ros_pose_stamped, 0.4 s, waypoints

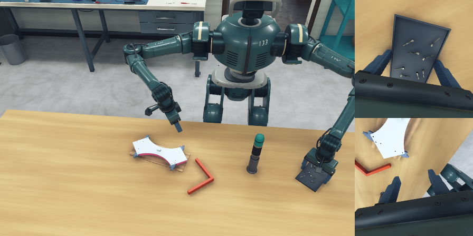R 398 -294 171, -13 23 -96, -86 -50 0, 62. L 489 325 13, 0 0 -100, -63 -77 0, 96. Base. Camera 1273 -139 1123, -69 -12 -72, -13 99 -4
right_pose: {position: {x: 0.3977, y: -0.2937, z: 0.1712}, orientation: {x: -0.859, y: 0.494, z: 0.117, w: 0.067}}
right_gripper: {position: 0.0621}
left_pose: {position: {x: 0.4893, y: 0.3250, z: 0.0131}, orientation: {x: -0.942, y: 0.336, z: 0.002, w: 0.001}}
left_gripper: {position: 0.0957}
base: {forward: 0.0000, left: 0.0000, turn_left: 0.000}

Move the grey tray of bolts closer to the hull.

right_pose: {position: {x: 0.3980, y: -0.2937, z: 0.1711}, orientation: {x: -0.859, y: 0.494, z: 0.117, w: 0.067}}
left_pose: {position: {x: 0.4852, y: 0.3206, z: 0.0661}, orientation: {x: -0.933, y: 0.359, z: 0.002, w: 0.000}}
left_gripper: {position: 0.0858}
base: {forward: 0.0000, left: -0.0001, turn_left: 0.000}
